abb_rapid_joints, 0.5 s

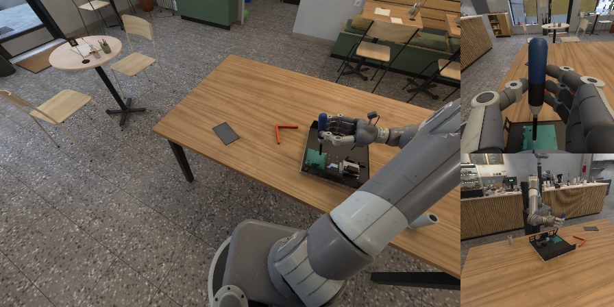R joints 40 47 1 89 18 119 -86, 586 -120 213, 18 95 -26, 97 -22 -11, 25, tips 0 -26 175, 30 22 177, 0 22 178, -30 23 178. Torso joints 684. Base. Head 12 56. Camera 10 171 782, 55 12 -83, 21 -98 0
MoveAbsJ [39.5,47.4,1.1,89.2,18.3,119.4,-86.0], vmax, fine, tool0;
g_MoveTo 25.4;
Set_thumb [0.0,-26.3,175.2];
Set_index [30.3,22.1,177.4];
Set_middle [0.0,22.3,177.9];
Set_ring [-30.3,22.7,177.6];
Set_torso [684.3];
Set_base [0.0,0.0,0.0];
Set_head [12.0,56.0];

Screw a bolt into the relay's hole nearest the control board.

MoveAbsJ [58.3,61.4,17.9,75.5,-6.2,143.2,-101.1], vmax, fine, tool0;
g_MoveTo 10.6;
Set_thumb [0.0,-2.6,165.4];
Set_index [30.3,11.0,173.4];
Set_middle [0.0,8.4,172.9];
Set_ring [-30.3,8.7,172.6];
